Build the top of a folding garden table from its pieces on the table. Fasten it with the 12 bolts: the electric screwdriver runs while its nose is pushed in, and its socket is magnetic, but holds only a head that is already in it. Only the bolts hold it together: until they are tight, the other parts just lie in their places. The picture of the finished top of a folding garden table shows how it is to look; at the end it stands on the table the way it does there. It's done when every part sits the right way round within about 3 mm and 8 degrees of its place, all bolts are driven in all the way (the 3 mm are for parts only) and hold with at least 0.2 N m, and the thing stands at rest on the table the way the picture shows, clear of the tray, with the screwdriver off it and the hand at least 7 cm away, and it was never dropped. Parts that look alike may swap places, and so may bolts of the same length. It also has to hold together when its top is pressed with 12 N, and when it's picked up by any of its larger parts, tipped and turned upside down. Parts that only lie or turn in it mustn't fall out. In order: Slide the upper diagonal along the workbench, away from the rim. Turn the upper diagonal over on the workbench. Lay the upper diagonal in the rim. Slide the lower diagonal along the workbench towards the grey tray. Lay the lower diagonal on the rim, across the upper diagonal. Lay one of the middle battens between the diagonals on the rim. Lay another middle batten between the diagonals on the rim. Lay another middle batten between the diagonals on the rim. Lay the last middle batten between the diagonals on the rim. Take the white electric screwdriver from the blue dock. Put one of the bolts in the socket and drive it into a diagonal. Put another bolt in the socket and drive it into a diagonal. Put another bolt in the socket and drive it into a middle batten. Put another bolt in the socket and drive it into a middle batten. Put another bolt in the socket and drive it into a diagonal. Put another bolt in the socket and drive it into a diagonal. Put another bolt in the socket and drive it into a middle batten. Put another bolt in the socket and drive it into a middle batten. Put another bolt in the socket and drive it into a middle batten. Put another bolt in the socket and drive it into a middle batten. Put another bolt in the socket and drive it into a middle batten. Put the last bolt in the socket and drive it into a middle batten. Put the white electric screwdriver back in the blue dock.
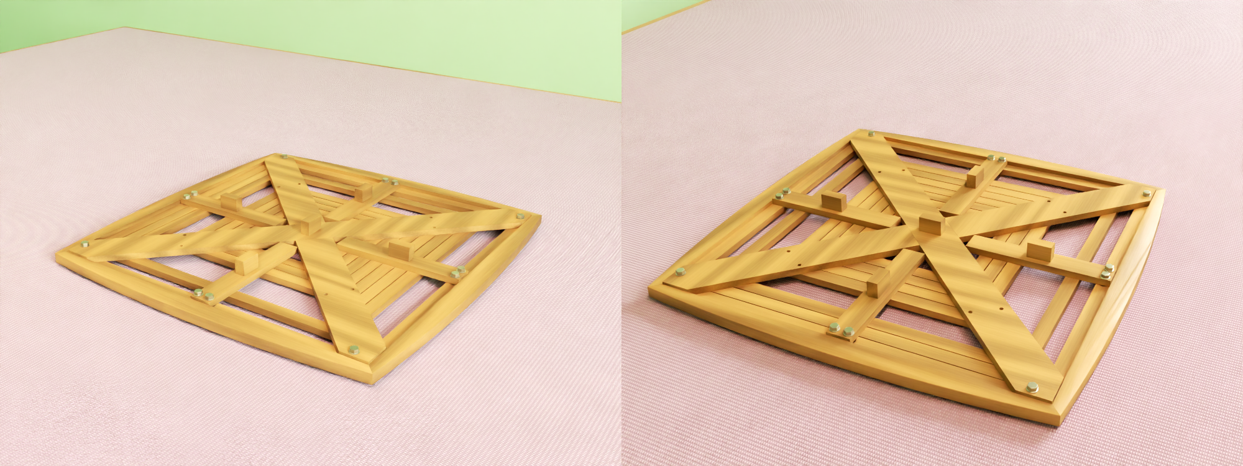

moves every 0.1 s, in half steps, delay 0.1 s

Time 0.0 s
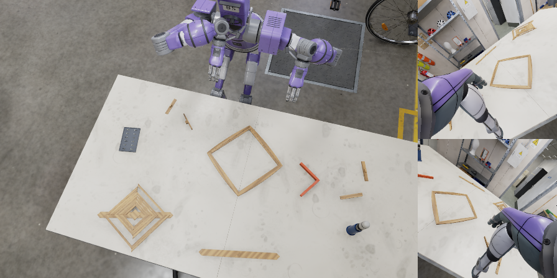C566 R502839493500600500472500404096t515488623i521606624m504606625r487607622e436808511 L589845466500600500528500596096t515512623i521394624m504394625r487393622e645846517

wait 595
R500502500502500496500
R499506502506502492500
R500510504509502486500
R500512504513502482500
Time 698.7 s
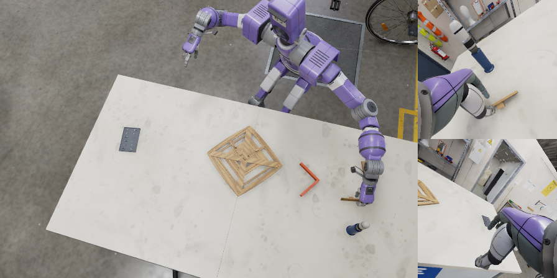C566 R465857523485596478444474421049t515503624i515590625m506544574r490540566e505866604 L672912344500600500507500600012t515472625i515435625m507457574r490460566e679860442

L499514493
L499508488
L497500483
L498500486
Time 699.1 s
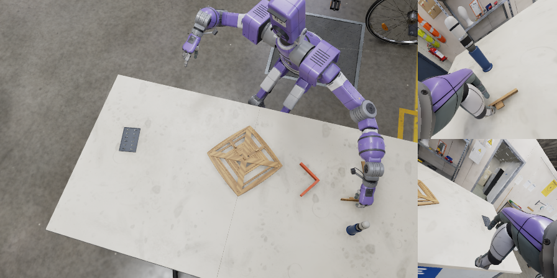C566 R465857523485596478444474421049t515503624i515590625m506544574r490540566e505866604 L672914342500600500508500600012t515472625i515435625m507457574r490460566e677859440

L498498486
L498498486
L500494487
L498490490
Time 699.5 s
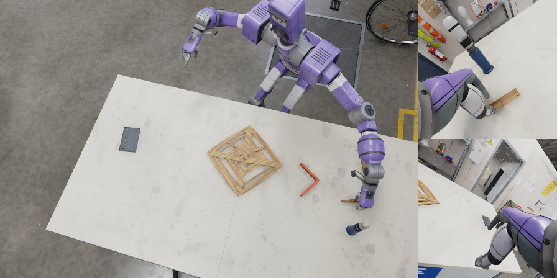C566 R465857523485596478444474421049t515503624i515590625m506544574r490540566e504866605 L672913339500600500508500600012t515472625i515435625m507457574r490460566e675858437

L495484497
L490482506
L483486516
L482494520e518500518
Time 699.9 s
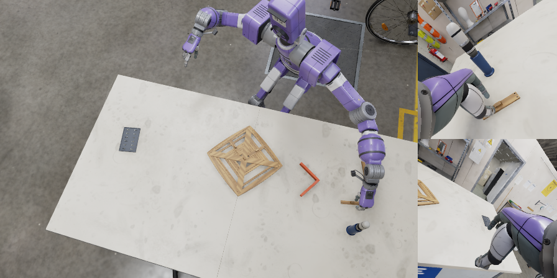C566 R465857523485596478444474421049t515503624i515590625m506544574r490540566e504866604 L670910339500600500508500600012t515472625i515435625m507457574r490460566e675857437

L488498512
L496498505
hold
hold
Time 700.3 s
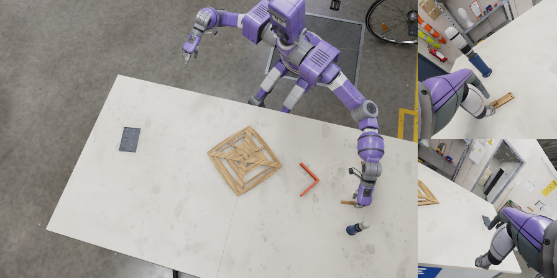C566 R465857523485596478444474421049t515503624i515590625m506544574r490540566e504866605 L668910342500600500508500600012t515472625i515435625m507457574r490460566e678857440

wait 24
L498504499500502500500
L496512498
L497518496501502498500
L499520497
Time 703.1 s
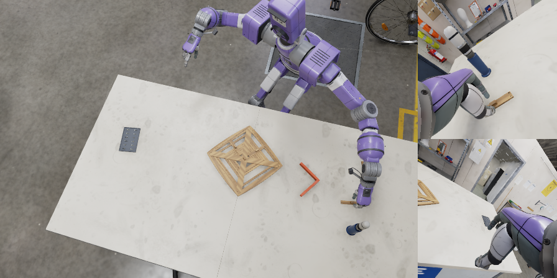C566 R465857523485596478444474421049t515503624i515590625m506544574r490540566e505866605 L668911342500600500509500600012t515472625i515435625m507457574r490460566e677858439

L500518500500502500500
hold
L500504500
hold
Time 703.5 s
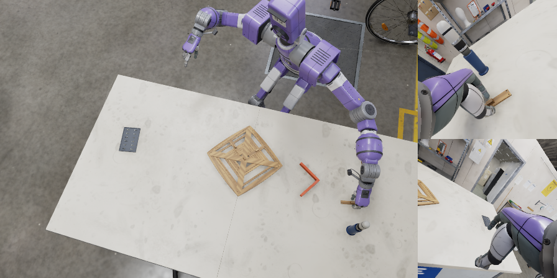C566 R465857523485596478444474421049t515503624i515590625m506544574r490540566e505866604 L668914341500600500510500600012t515472625i515435625m507457574r490460566e676859439

Lt500494499i500504500
hold
Lt500494500i501504500
Li501504500
Lt500497500i501504500
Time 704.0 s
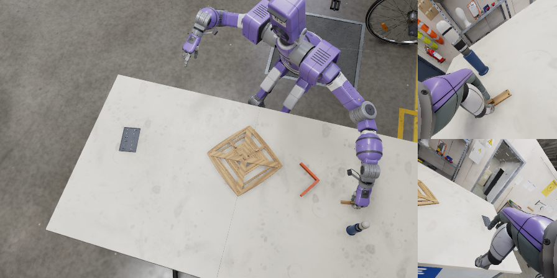C566 R465857523485596478444474421049t515503624i515590625m506544574r490540566e505866604 L668914341500600500510500600004t515466624i516439625m507457574r490460566e676859439

Lt500496500i500504500
Lt500498500i500501500
Lt500496499i500503499m500500498r500500499
Lt500496499m500500497r500500497
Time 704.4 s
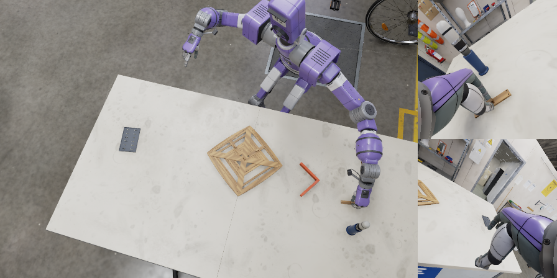C566 R465857523485596478444474421049t515503624i515590625m506544574r490540566e505866605 L668914341500600500510500600000t515464625i516442625m507457574r490460566e676859439

Li500503499
Lm500500497r500500497
hold
hold
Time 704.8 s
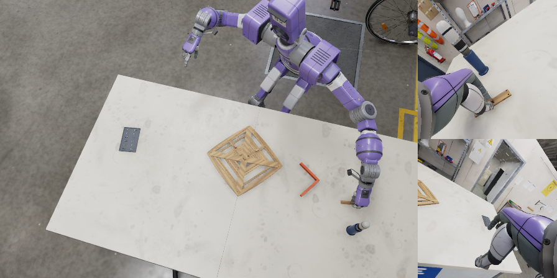C566 R465857523485596478444474421049t515503624i515590625m506544574r490540566e505866604 L668914341500600500510500600000t515463624i516443625m507457570r490460562e676859439

Lm500500499
hold
hold
hold
Lr500499500
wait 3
L500494500
L500484500
L503468499
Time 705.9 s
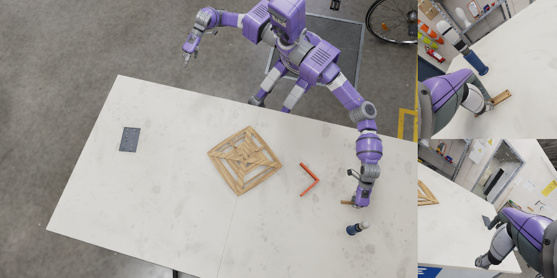C566 R465857523485596478444474421049t515503624i515590625m506544574r490540566e505866604 L668914341500600500510500600000t515463624i516443625m507456570r490459562e677858439

L503450499
L501440498
L500444500
L497460501
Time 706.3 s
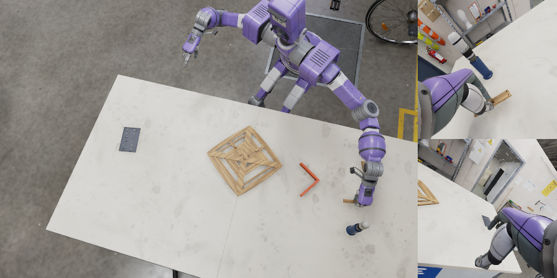C566 R465857523485596478444474421049t515503624i515590625m506544574r490540566e505866605 L668903341500600500510500600000t515463624i516443625m507456570r490459562e679855439

L498480499
L500494500
hold
hold
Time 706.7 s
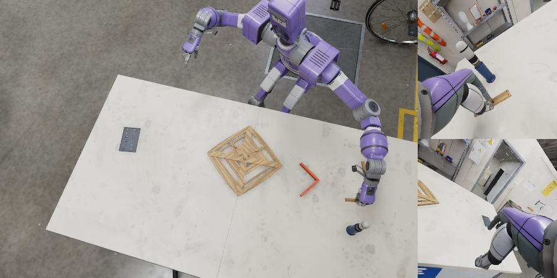C566 R465857523485596478444474421049t515503624i515590625m506544574r490540566e505866604 L668899341500600500510500600000t515463624i516443625m507456570r490459562e679854439

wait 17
L497500501
L482500505
L461500512500498500500
L431498525
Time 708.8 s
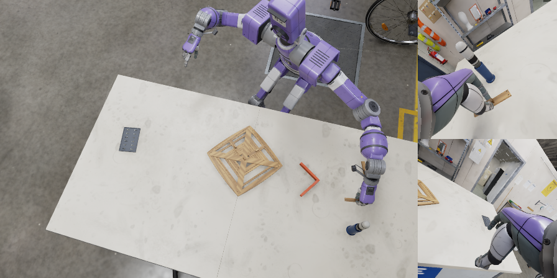C566 R465857523485596478444474421049t515503624i515590625m506544574r490540566e505866604 L665900342501600500510500600000t515463624i516443625m507456570r490459562e679854440

L407498533500496500500
L395498539499496502500
L395498539e500500500
L398500538501498503500
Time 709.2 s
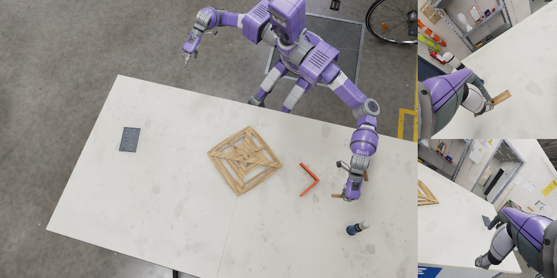C566 R465857523485596479444474421049t515503624i515590625m506544574r490540566e504866604 L647899349500600499507501600000t515463624i516443625m507456570r490459562e680857441

L393502538502496501500
L392500535
L395500534499498502500
L394502536499498502500
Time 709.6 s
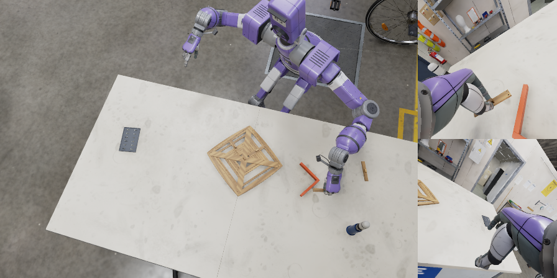C566 R465857523485596479444474421049t515503624i515590625m506544574r490540566e504866605 L625899356500600499505501600000t515463624i516443625m507456570r490459562e677853436

L399504536501496503500
L400502534501496503500
L394502536501496503500t501497499
L390500536
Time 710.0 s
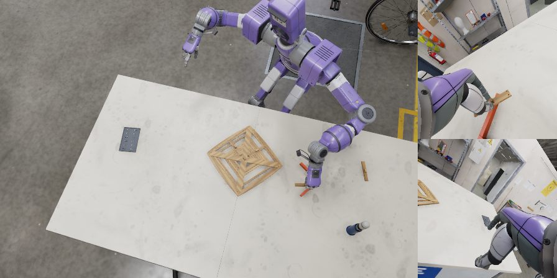C566 R465857523485596479444474421049t515503624i515590625m506544574r490540566e504866605 L603900364499600499502501600000t515463624i516443625m507456570r490459562e666857429

L390498536499498502500
L392498535
L392500537499498502500
L392502535500496500500
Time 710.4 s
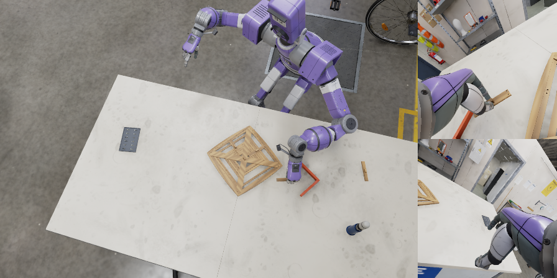C566 R465857523485596479444474421049t515503624i515590625m506544574r490540566e504866604 L583899370499600499500501600000t516462624i516443625m507456570r490459562e652867426

L394506536500496500500
L398504533
L398502533499498502500t500498499
L397500535497496501500e402508502
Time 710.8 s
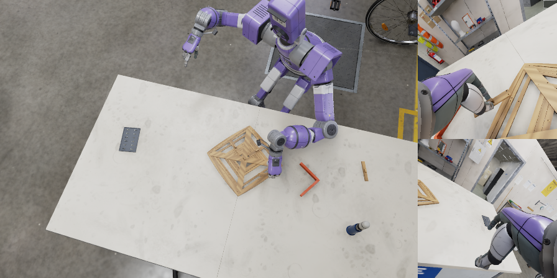C566 R465857523485596479444474421049t515503624i515590625m506544574r490540566e504866605 L558900379498600499498501600000t516462624i516443625m507456570r490459562e626875425

L396502537
L396500537499496502500
L395498539
L395498539499496502500
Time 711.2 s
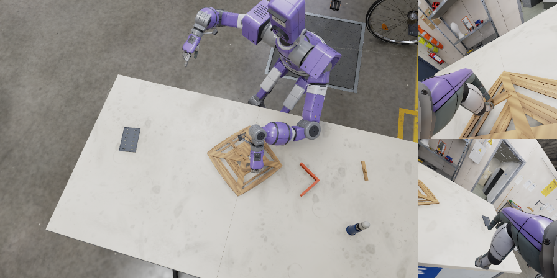C566 R465857523485596479444474421049t515503624i515590625m506544574r490540566e504866605 L540900385498600498495502600000t515463624i516443625m507456570r490459562e610875427

L399500536
L415500530
L434500522500498500500
L465500512
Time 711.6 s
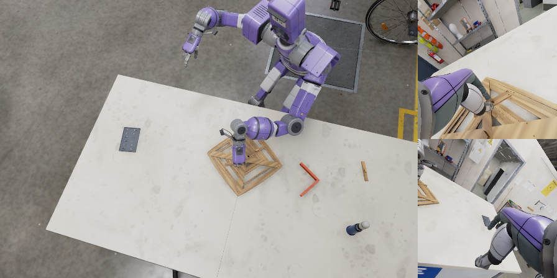C566 R465857523485596479444474421049t515503624i515590625m506544574r490540566e504866605 L517900393498600498493502600000t515463624i516443625m507456570r490459562e588872434

L487500505
hold
hold
hold
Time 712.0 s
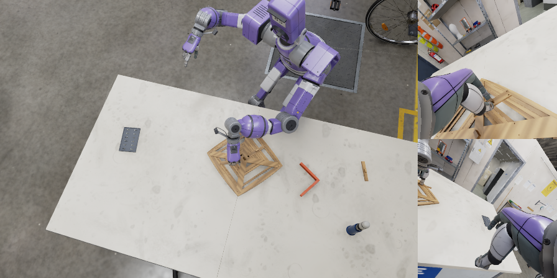C566 R465857523485596478444474421049t515503624i515590625m506544574r490540566e504866605 L514900394498600498492502600000t515463624i516443625m507456570r490459562e586871434

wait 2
B501497503
B504491509
B507484515
B510478521
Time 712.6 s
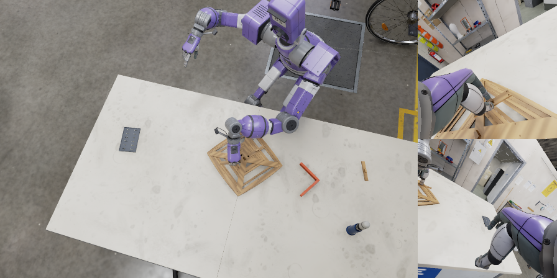C566 R463857521485596478445474420049t515503624i515590625m506544574r490540566e500866604 L515900394497600498491502600000t515463624i516443625m507456570r490459562e585871435

B512473526
B514468531
B515466533
B516464534
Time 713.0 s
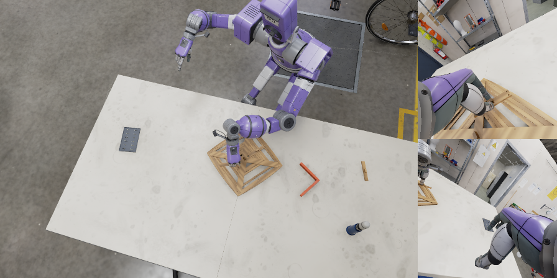C566 R453857515487596477452474416049t515503624i515590625m506544574r490540566e481866599 L514900392498600498483502599000t515463624i516443625m507456570r490459562e581871439

B516465534
B516466534
B515468531
B513472527
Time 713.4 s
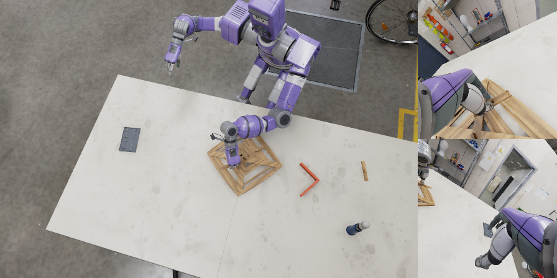C566 R440857506489596476460474412049t515503624i515590625m506544574r490540566e461866593 L514900389498600497473502596000t515463624i516443625m507456570r490459562e576871442

B510476523
B508482518
B505488512
Li501503499 B502494506
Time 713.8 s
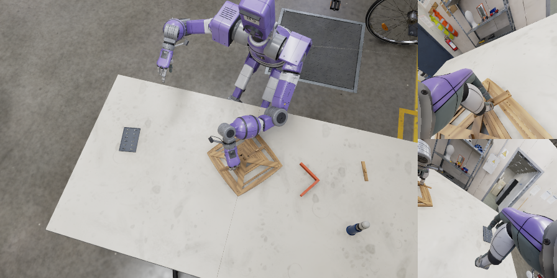C566 R433857499491596475466474410049t515503624i515590625m506544574r490540566e450866588 L513900387498600497467502595000t515463624i516443625m507456570r490459562e573871444

B501496503
B501493506
B502486513
B503479519
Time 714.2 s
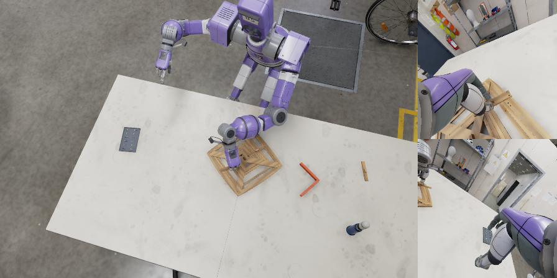C566 R432857498491596475467474409049t515503624i515590625m506544574r490540566e448866587 L514900387498600497466502594000t515463624i517443625m507456570r490459562e572871445

B504473523
B505469527
B505467530
B505465532
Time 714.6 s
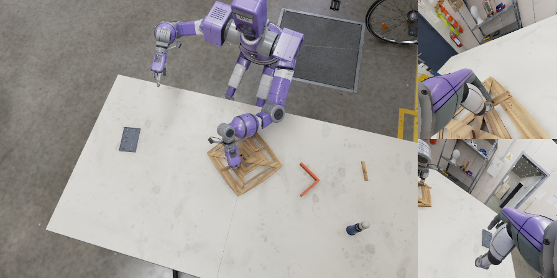C566 R425857493493596475474474407049t515503624i515590625m506544574r490540566e432866582 L515900388498600497459502591000t515463624i517443625m507456570r490459562e568871451

B506463533
B506463532
B506465531
B505469528
